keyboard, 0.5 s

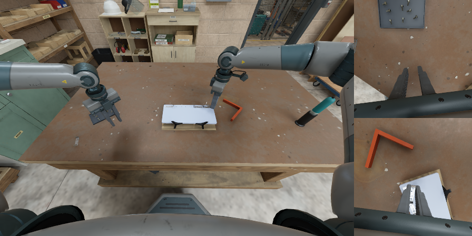R 205 473 485, 0 100 -1, -48 -1 -88, 13. L -315 487 382, 0 100 0, 67 0 74, 28. Base. Camera 561, 0 77 64, 100 0 0

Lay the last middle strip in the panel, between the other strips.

R> a97 r4 w27 q21 x3 L> a102 f10 s50 e15
